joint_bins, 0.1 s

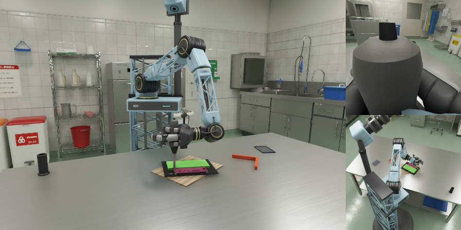R joints -42 62 -7 94 -67 94 -113, 684 150 177, 28 -96 0, -96 -28 -1, 0, tips 0 -4 170, 30 -37 66, 0 -20 112, -30 -37 65. Torso joints 505. Base. Camera 1651 323 444, -98 -9 -17, -9 100 0

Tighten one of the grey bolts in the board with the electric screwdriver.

128 128 128 128 128 128 128 0 128 128 128 128 128 128 128 130 130 128 128 128 128 128 128 128
